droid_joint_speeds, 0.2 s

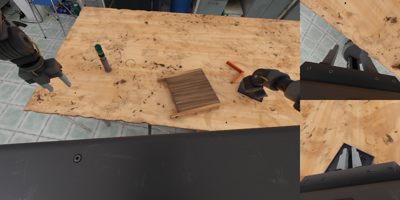R joints 45 54 -78 57 -46 -59 -11, 460 -723 18, 5 -78 -62, -100 -6 0, 11. L joints 105 55 -106 126 -82 4 -4, 419 350 268, 0 0 -100, 26 -96 0, 60. Torso joints 806. Base. Camera 111 -4 720, 44 -3 -90, -6 -100 0

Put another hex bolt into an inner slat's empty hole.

[0.00, 0.00, 0.00, 0.01, 0.00, 0.00, 0.00, 0.90, 0.00, 0.00, 0.00, 0.00, 0.00, 0.00, 0.00, 0.46, 0.000, 0.000, 0.000, 0.00]
